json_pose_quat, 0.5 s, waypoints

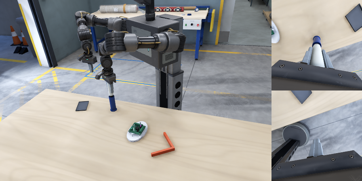R 398 -330 182, 0 0 -100, 49 -87 0, 0. L 413 6 164, 1 0 -100, 0 -100 0, 30. Base. Camera 894 1098 865, -45 -72 -52, -82 56 -7
{"right": {"position": [0.398, -0.330, 0.182], "rotation": [0.002, -0.967, -0.256, 0.001], "gripper": 0.000}, "left": {"position": [0.413, 0.006, 0.164], "rotation": [0.000, -1.000, 0.001, -0.006], "gripper": 0.030}, "base": [0.000, 0.000, 0.000]}

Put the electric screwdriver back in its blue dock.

{"left": {"position": [0.410, 0.005, 0.162], "rotation": [0.000, -1.000, 0.001, -0.003], "gripper": 0.056}}
